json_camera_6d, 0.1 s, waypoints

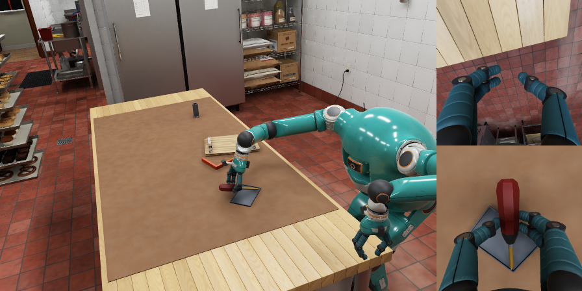R 67 187 1538, -22 91 36, -30 -41 86, 24, tips 0 -21 145, 12 21 146, -12 21 147. L 491 344 1105, 7 89 45, 100 -9 2, 29, tips 0 24 145, 12 -22 146, -12 -23 146. Base. Camera 1669, -7 -89 -45
{"right": {"position": [0.067, 0.187, 1.538], "rotation": [-0.930, -0.079, -0.358, -0.297, -0.409, 0.863], "gripper": 0.024, "thumb": [0.000, -0.021, 0.145], "index": [0.012, 0.021, 0.146], "middle": [-0.012, 0.021, 0.147]}, "left": {"position": [0.491, 0.344, 1.105], "rotation": [-0.061, -0.444, 0.894, 0.996, -0.091, 0.023], "gripper": 0.029, "thumb": [0.000, 0.024, 0.145], "index": [0.012, -0.022, 0.146], "middle": [-0.012, -0.023, 0.146]}, "base": [0.000, 0.000, 0.000]}

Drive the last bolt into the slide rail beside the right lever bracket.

{"right": {"position": [0.076, 0.194, 1.521], "rotation": [-0.865, -0.012, -0.501, -0.462, -0.369, 0.807], "gripper": 0.010, "thumb": [0.000, 0.003, 0.135], "index": [0.012, 0.002, 0.138], "middle": [-0.012, 0.002, 0.140]}, "left": {"position": [0.491, 0.344, 1.105], "rotation": [-0.062, -0.446, 0.893, 0.995, -0.092, 0.024], "gripper": 0.030, "thumb": [0.000, 0.024, 0.145], "index": [0.012, -0.023, 0.146], "middle": [-0.012, -0.023, 0.146]}, "base": [0.000, 0.000, 0.000]}
